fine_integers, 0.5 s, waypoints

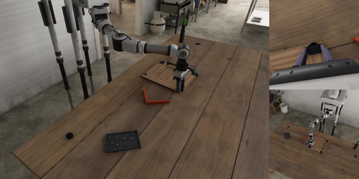R 924 -92 29, 10 -1 -99, -7 -100 0, 45. Base. Camera 1184 -981 672, -44 67 -60, 83 56 0
92434,-9184,2904,31303,-1172,1617,4548,0,0,0

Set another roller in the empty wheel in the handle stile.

92545,-9351,2704,31306,-1175,1536,3894,22,-43,-3
